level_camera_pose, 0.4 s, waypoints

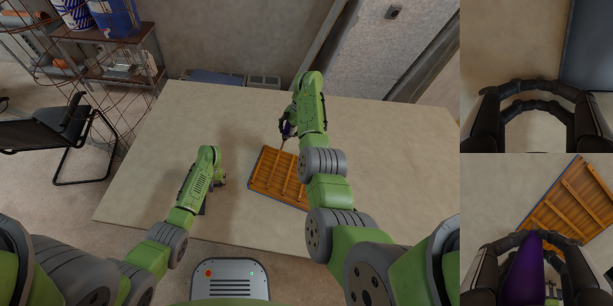R 255 652 541, -2 100 -1, 31 0 -95, 9, tips 19 -19 145, 18 6 145, -18 7 145, -18 -20 145. L -76 830 387, 0 100 6, -100 0 0, 0, tips 19 6 130, 18 -6 130, -18 -6 130, -18 6 130. Base. Head 0 56. Camera 1589, 0 83 56, 100 0 0
R564663385498600499531500405009t500500500i500500500m500500500r500500500 L481707347500600506400500500000t500500500i500500500m500500500r500500500 B500500500 E500500

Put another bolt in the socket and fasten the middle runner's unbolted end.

R564663385498600499531500405000t499516492i508474483m508478488r508526488 L481704346500600505400500503002t500504500i500497500m500498500r500502500
